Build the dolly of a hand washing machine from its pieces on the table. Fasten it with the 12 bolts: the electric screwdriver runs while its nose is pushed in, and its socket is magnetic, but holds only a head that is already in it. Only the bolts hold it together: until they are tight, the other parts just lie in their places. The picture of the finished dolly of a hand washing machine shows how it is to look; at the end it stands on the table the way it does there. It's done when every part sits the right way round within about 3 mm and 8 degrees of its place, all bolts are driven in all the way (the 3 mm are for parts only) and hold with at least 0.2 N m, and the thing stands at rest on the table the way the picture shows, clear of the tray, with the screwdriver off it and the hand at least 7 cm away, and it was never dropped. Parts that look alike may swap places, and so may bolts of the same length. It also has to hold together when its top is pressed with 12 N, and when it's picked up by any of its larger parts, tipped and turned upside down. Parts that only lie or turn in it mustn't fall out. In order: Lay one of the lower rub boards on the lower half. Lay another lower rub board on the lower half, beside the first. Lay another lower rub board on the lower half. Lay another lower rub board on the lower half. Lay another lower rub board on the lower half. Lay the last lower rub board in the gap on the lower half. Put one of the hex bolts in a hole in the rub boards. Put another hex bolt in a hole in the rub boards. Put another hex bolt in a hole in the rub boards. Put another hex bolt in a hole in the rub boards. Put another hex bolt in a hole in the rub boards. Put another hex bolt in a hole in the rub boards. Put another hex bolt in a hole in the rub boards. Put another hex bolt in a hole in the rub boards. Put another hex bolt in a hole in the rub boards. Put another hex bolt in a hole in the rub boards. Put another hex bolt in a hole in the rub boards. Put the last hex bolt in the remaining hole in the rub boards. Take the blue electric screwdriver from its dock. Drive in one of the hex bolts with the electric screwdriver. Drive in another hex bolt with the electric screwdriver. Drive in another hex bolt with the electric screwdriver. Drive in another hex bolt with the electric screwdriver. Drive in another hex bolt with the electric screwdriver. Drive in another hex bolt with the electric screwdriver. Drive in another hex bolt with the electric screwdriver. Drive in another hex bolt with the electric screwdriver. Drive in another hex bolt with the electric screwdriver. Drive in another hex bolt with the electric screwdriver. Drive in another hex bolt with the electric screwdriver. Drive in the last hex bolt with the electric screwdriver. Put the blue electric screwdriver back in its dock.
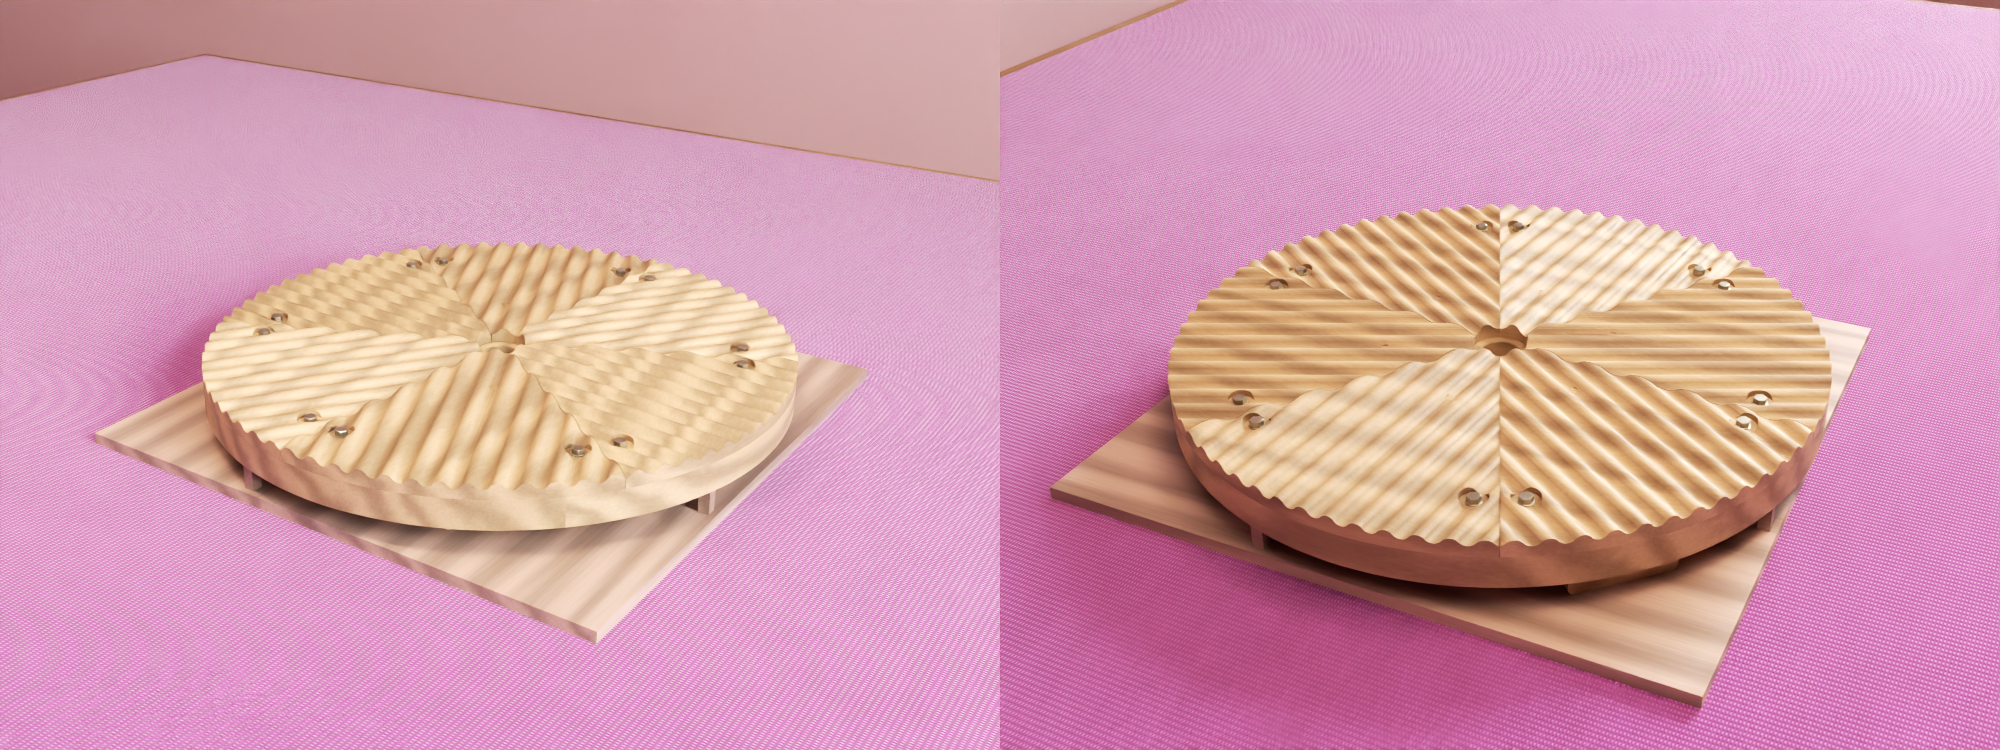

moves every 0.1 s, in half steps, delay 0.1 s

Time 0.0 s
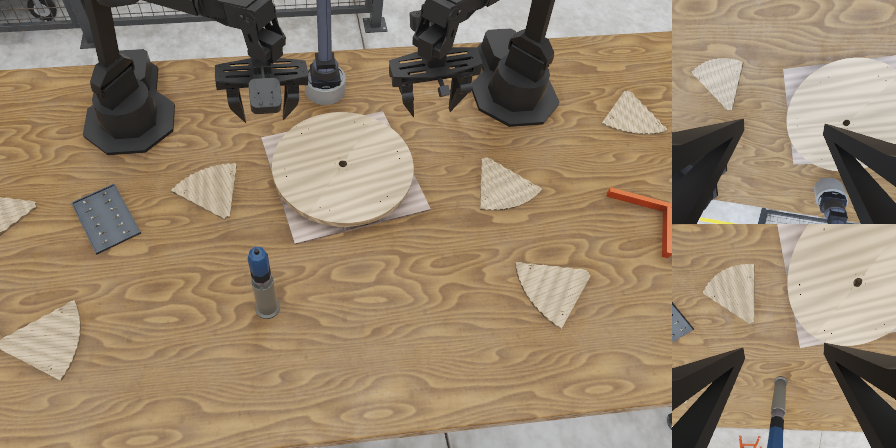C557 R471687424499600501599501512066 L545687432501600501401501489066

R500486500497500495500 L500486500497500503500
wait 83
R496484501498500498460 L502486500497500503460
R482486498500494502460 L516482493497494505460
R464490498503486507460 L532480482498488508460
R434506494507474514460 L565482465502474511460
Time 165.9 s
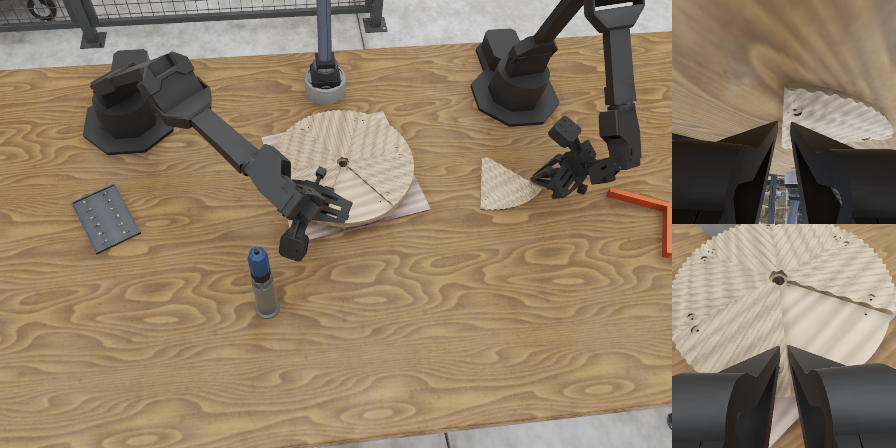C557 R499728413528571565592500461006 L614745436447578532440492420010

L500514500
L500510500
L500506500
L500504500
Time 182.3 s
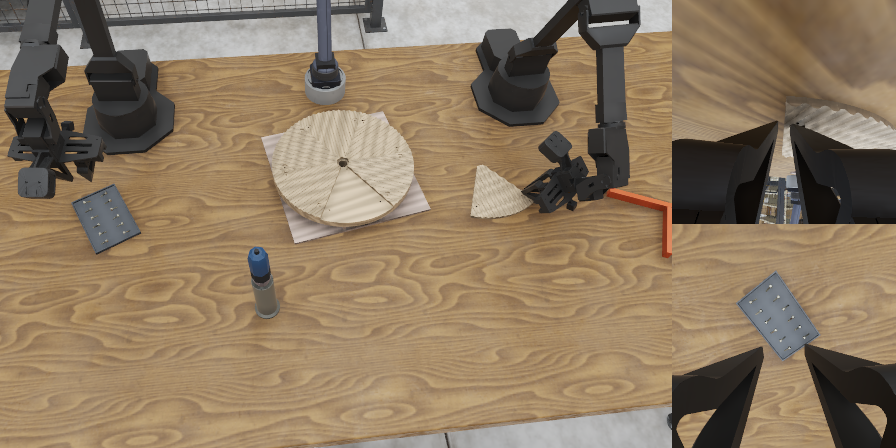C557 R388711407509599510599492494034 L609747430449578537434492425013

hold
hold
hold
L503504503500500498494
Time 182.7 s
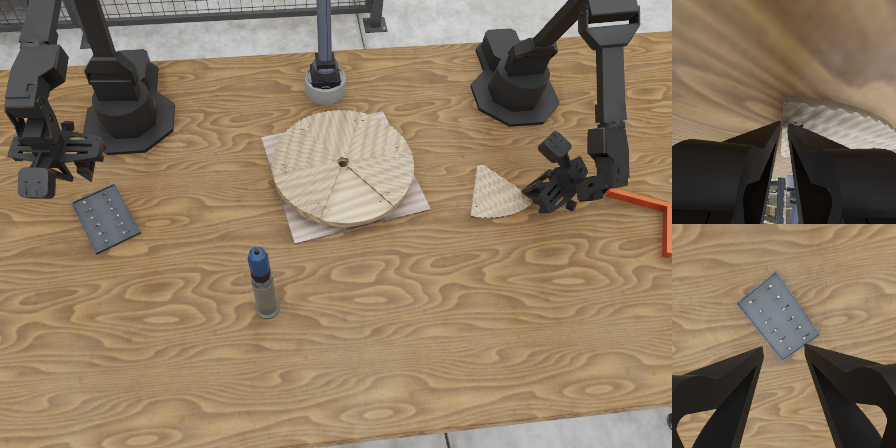C557 R388711407509599510599492494034 L608747429449578536435492425006

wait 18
L503502503
L502494498497502497500
L502480492494502499500
L498468489492502498500
L494458489
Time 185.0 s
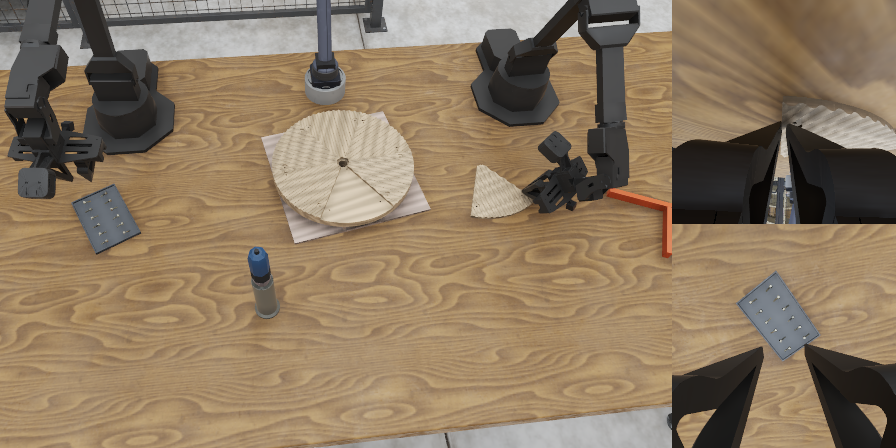C557 R388711407509599510599492494034 L608747429449578536435492425003

L485440483492502500500
L474428476491502502500
L460420469
L444420464491502502500
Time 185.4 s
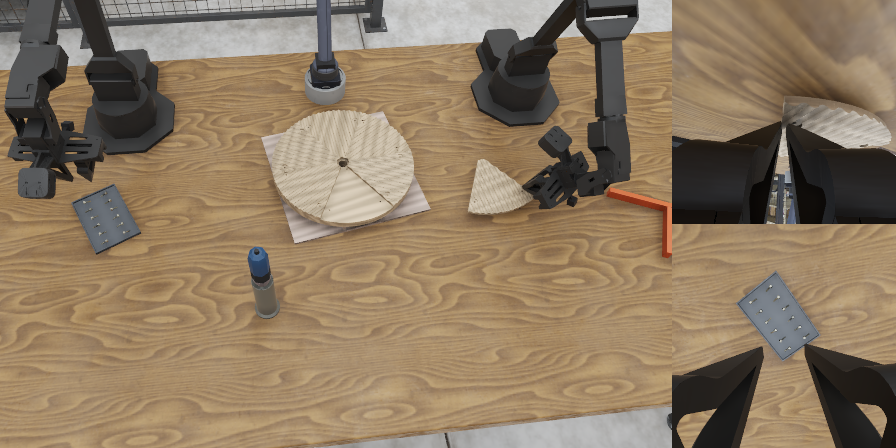C557 R388711407509599510599492494034 L605740428449578536434492425003

L429430458493504503500
L415442457497506503500
L407450456497506505500
L400460458
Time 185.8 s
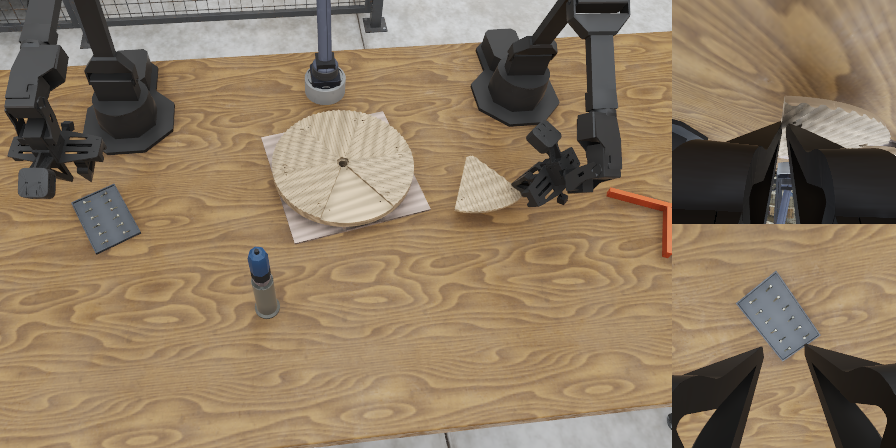C557 R388711407509599510599492494034 L593732423449577537433491426003

L396466462499504506500
L393468465
L390470470497504503500
L389472472
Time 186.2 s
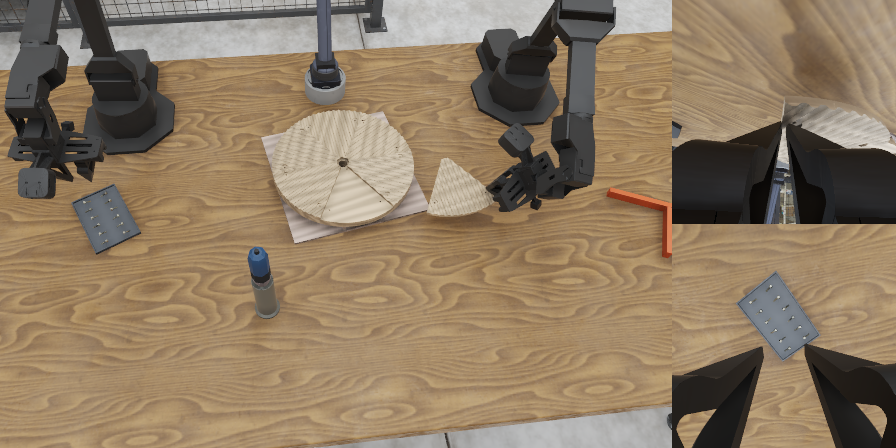C557 R388711407509599510599492494034 L577729418448576539432491427003

L388474476495504505500
L388474480497504505500
L389476485
L388478489497504505500
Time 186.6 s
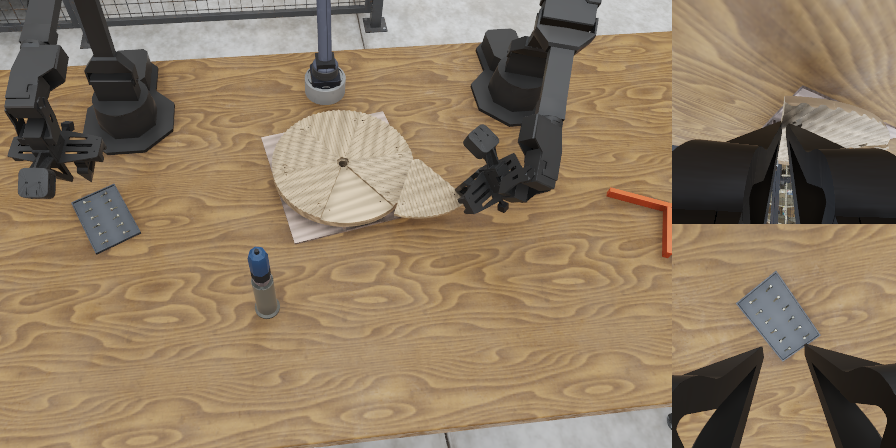C557 R388711407509599511599492494034 L563727416449576540431491428003

L389482493
L388488497
L389494501497502505500
L392498506
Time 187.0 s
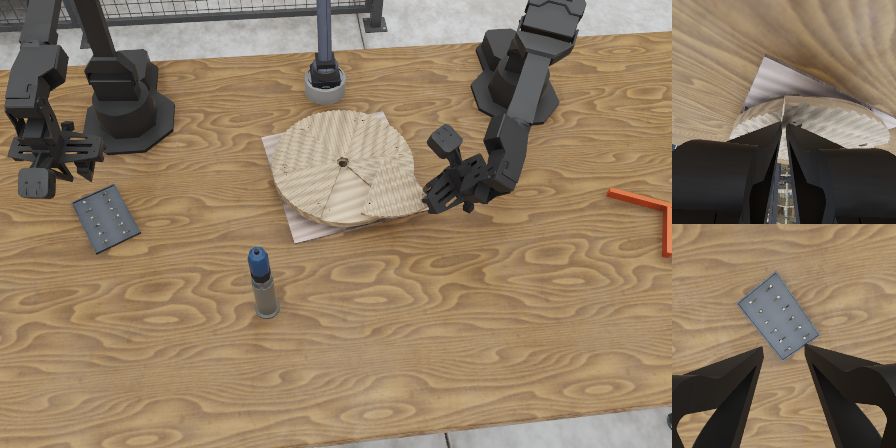C557 R388711407509599511599492494034 L544727416449575541430491429003

L402500508497502505500
L415500506497502503500
L434498502
L451498498
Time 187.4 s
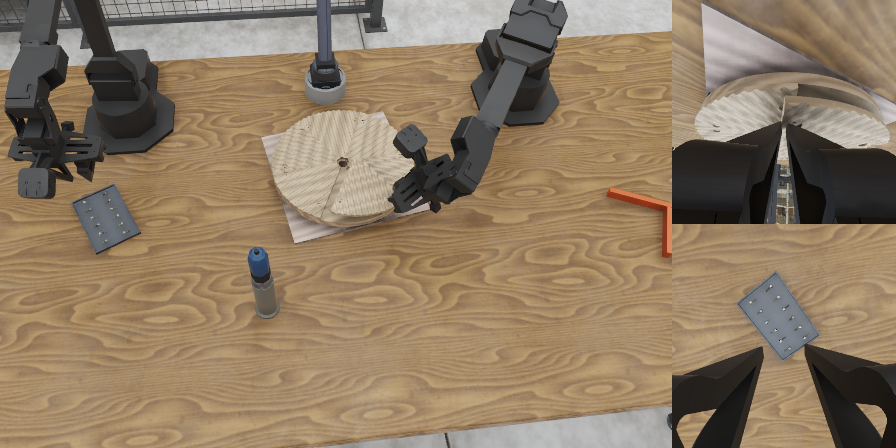C557 R388711407509599511599492494034 L532730419449575543429492430003

L469492493
L481488492
hold
hold
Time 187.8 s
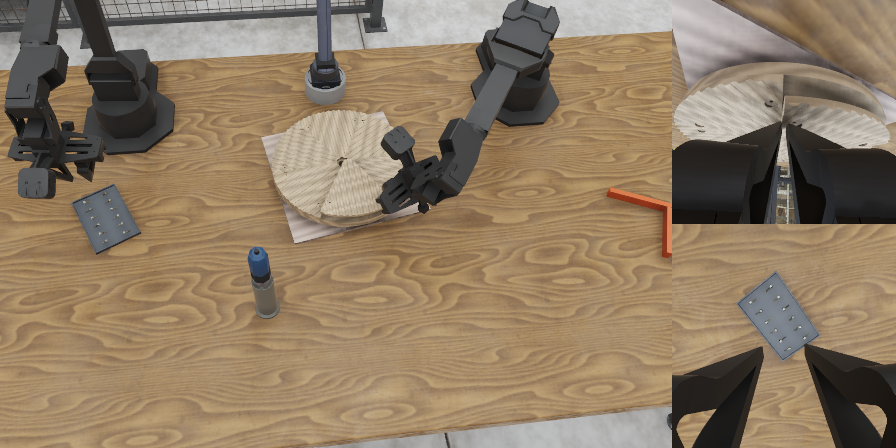C557 R388711407509599511599492494034 L528731419449575543429492430003

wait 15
L491484494
hold
hold
L493478494494498507500
L495472493490496510500
L497476493489494512500
L500480490487490514500
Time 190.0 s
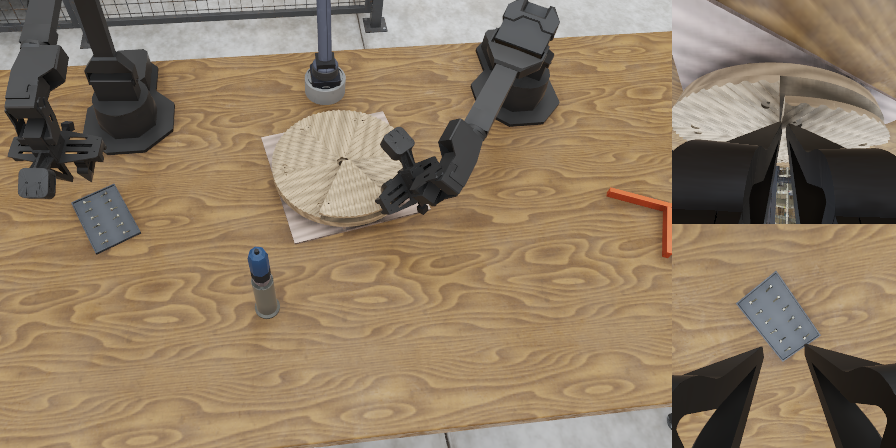C557 R388711407509599511599492494034 L527732419448574542429490430003

L498478489487490512500
L498478489488490510500
L495474495490494508500
L492470498
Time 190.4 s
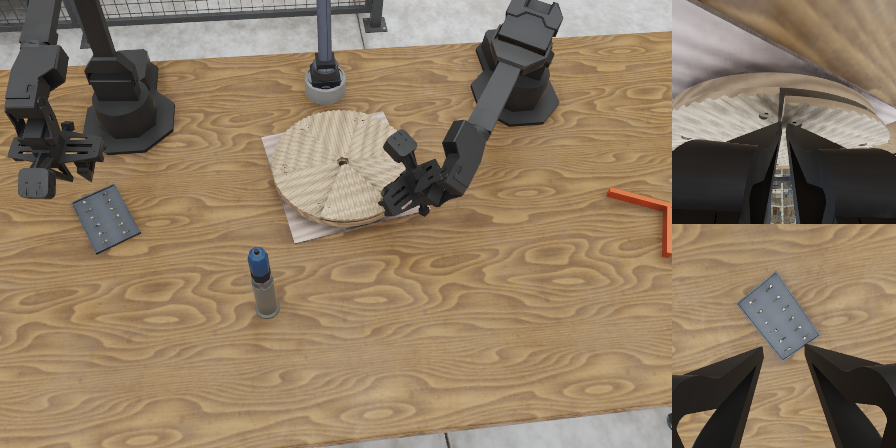C557 R388711407508599511599492494034 L528734418444574537433486427003

L492468500
L494468501
L493478503495500505500
L493490503497500503500
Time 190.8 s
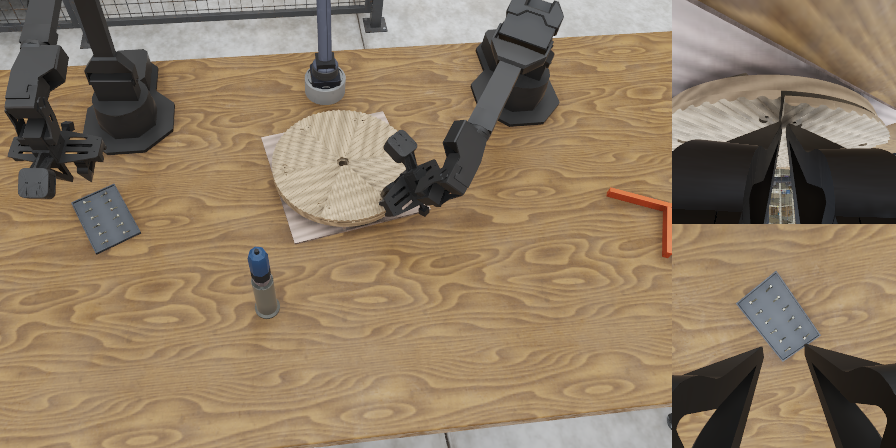C557 R388711407508599511599492494034 L528735419443574537434486426003

L493494503
L494494501
hold
hold
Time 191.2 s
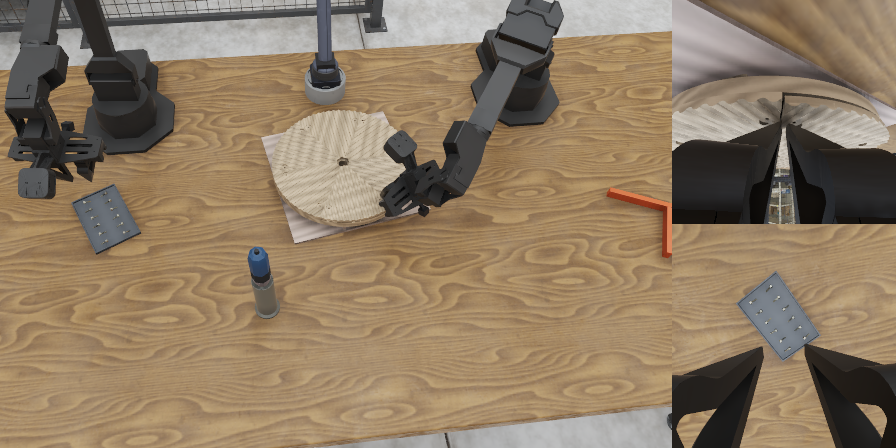C557 R388711407508599511599492494034 L527736419443574536434485426003

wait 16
L496490501
L494478501495502503500
L494466501493502505500
L496462501
L496460501
hold
L495464503
L496480501495502503500
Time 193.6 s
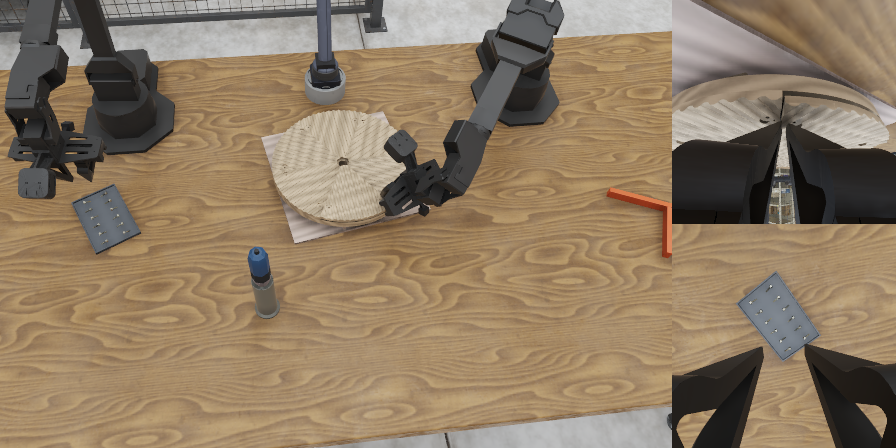C557 R388711407508599511599492494034 L527735419443574536434485426003

L496492501498500502500
L496496501
hold
hold
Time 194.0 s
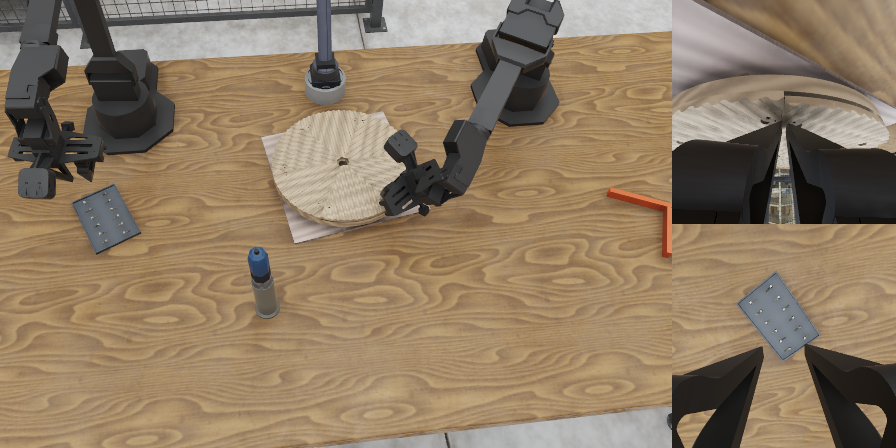C557 R388711407508599511599492494034 L527736419443574536434485426003

L496494501
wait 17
L496488501
L496476499495502503500
L497466497493502505500
L498464498
L498462498
hold
L499468496
L499480496495500503500
L499490496497500503500
L499492496
L499494496
hold
hold
hold
hold
hold
hold
hold
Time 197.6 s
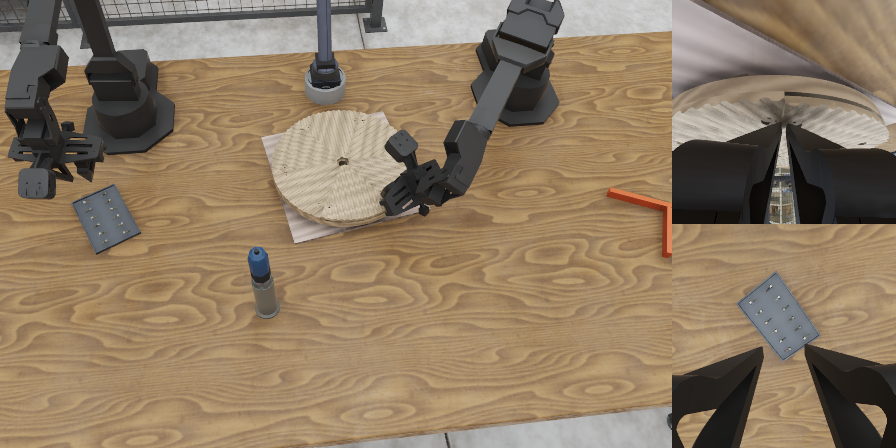C557 R388712407508599511599492494034 L528736419442573536434485426003

L498492498498498502515
L498492498498498502505
hold
L502494500
L500488498496502501500
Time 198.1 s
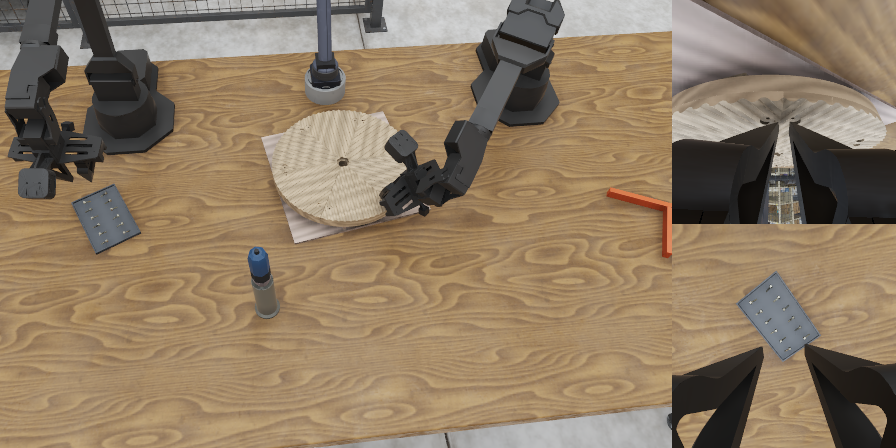C557 R388712407508599511599492494034 L527736419442573536435485426007

L497468495493502503500
L495450493491502504500
L495436493491502506500
L493426492491502506500
L493422492
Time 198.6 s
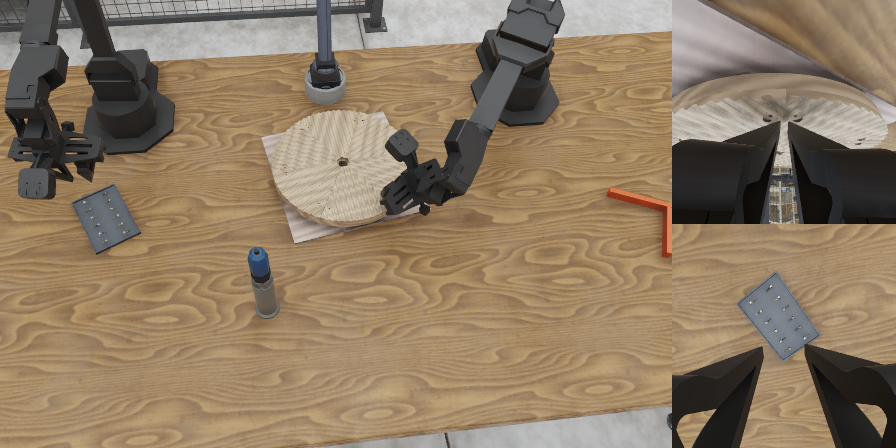C557 R388712407508599511599492494034 L528734419442573536434485426006

L493430492
hold
L493450492
hold
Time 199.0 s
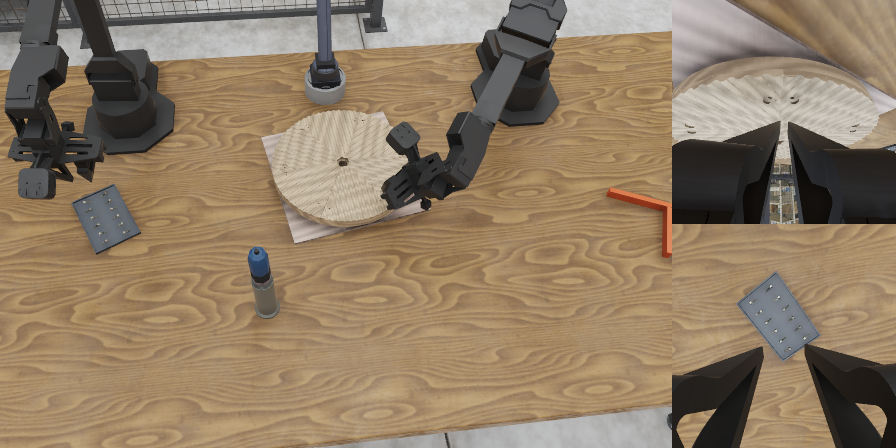C557 R388712407508599511599492494034 L528730419442573536434484427006

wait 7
L495458495
hold
hold
hold
